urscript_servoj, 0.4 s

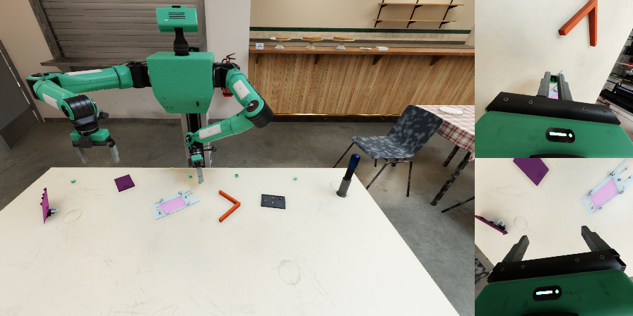R joints 94 45 -91 98 -87 91 -127, 610 -239 1032, 0 0 -100, 0 100 0, 110. L joints 83 21 -128 123 29 -90 38, 473 111 816, 63 18 -76, 76 6 65, 16. Torso joints 657. Base. Camera 1297 273 1510, -83 2 -56, 1 100 1
servoj([1.6347, 0.7908, -1.5922, 1.7116, -1.5252, 1.5877, -2.2210]) # right
rq_move(0) # right
servoj([1.4528, 0.3580, -2.2315, 2.1491, 0.5035, -1.5700, 0.6620]) # left
rq_move(218) # left
set_torso([0.657])
set_base([0.000, 0.000, 0.0000])

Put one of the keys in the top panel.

servoj([1.6363, 0.7905, -1.5912, 1.7113, -1.5234, 1.5897, -2.2203]) # right
servoj([1.5094, 0.2509, -2.2690, 2.0548, 0.6057, -1.5767, 0.3991]) # left
rq_move(255) # left
set_torso([0.656])
set_base([0.000, 0.000, 0.0001])
